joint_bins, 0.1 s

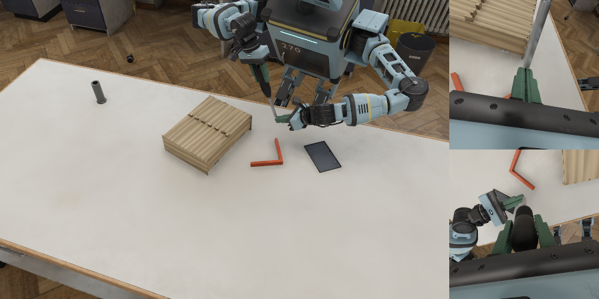R joints 135 20 -77 89 110 -83 79, 508 14 301, 0 42 -91, -11 -90 -42, 36. L joints 118 53 -96 105 133 -43 119, 507 103 135, 0 -83 -56, -100 0 1, 1. Torso joints 342. Base. Camera 1453 501 1107, -54 -38 -75, -56 83 -2

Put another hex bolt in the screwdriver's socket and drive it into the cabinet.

129 128 127 127 129 128 148 0 128 128 128 128 128 128 128 0 128 128 128 128
